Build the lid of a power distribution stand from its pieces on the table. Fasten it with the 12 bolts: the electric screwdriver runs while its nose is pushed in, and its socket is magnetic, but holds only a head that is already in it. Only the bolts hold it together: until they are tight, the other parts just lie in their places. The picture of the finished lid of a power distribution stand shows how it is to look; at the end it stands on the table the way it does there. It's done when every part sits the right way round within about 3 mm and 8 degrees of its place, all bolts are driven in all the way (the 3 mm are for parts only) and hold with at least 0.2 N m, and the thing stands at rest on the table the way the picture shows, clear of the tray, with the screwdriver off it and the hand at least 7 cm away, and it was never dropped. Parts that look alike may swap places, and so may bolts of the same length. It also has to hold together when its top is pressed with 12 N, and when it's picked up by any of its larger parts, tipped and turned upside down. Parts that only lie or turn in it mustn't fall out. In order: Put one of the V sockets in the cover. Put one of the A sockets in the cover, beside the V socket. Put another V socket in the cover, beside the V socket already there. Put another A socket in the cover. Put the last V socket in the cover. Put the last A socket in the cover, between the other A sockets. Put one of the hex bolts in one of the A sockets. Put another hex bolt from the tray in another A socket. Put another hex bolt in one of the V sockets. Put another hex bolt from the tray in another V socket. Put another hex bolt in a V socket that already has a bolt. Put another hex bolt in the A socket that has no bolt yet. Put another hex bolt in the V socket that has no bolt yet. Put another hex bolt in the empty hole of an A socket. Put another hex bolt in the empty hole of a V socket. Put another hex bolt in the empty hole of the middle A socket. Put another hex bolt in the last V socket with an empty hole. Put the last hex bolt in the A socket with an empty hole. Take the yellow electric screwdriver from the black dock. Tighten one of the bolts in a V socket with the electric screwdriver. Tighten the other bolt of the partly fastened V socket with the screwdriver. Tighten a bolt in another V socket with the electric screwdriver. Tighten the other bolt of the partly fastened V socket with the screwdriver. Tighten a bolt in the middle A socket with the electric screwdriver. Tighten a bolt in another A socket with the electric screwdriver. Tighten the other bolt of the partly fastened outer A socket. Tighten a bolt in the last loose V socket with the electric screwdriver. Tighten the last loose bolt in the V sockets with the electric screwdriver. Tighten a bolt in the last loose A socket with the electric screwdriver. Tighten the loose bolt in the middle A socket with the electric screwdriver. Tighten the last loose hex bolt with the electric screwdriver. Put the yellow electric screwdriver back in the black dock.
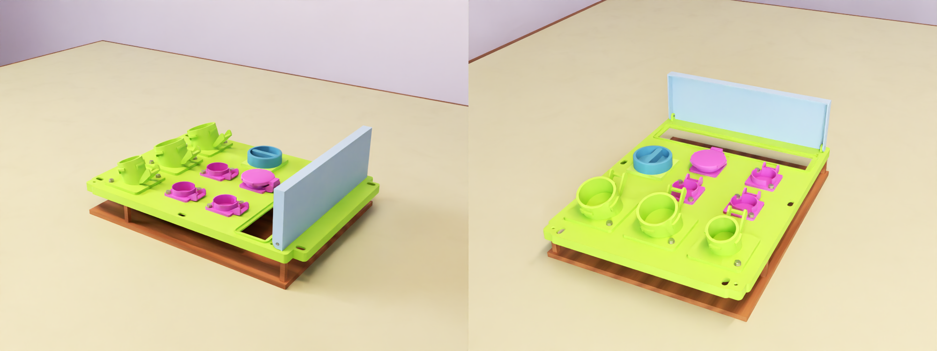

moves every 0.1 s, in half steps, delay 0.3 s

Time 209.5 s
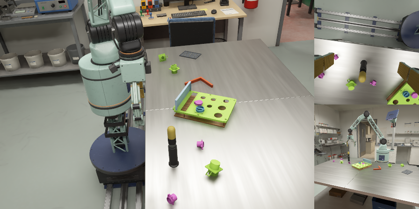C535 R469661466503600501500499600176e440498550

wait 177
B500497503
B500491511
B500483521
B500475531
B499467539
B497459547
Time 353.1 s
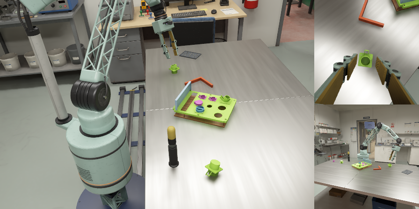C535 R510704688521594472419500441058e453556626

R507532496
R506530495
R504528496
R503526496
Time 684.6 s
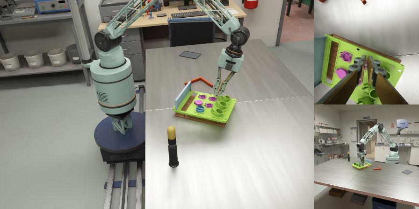C535 R568719582470595496591527469006e512569630

hold
hold
hold
hold
hold
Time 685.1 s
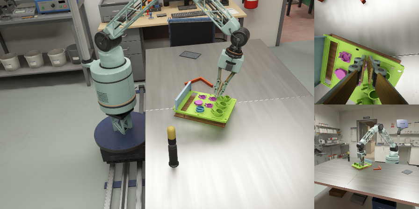C535 R568720582470595497591527469006e512569630

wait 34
R498504501
R498506501
R499506498
R499504498499500498500
hold
R500502500496500497500
R502502499495498498500
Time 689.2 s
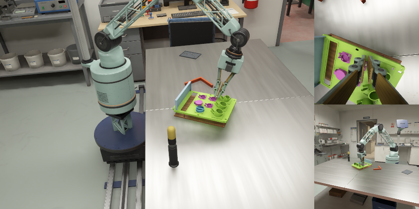C535 R568721582471595497591527469006e512570630

R500500500494498496500
R500500500494500496500
R500500500494500496500
R499502503495498498500
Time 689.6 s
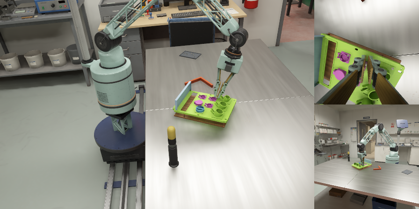C535 R568722582472596494592525469006e512569630

R499500503495498498500
R500500504492498497500
R500502504492498497500
hold
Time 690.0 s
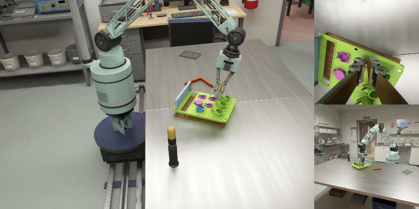C535 R568722582474596490593522469006e511566632

hold
R500500500
hold
hold
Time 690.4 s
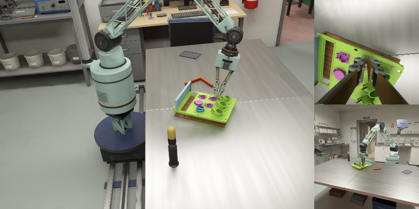C535 R568722583475596485593519469006e510564635

hold
hold
hold
hold
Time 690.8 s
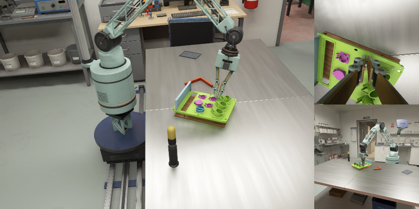C535 R568722583476596486593519469006e510564635

R500500500500500500515
R500500500500500500504
hold
hold
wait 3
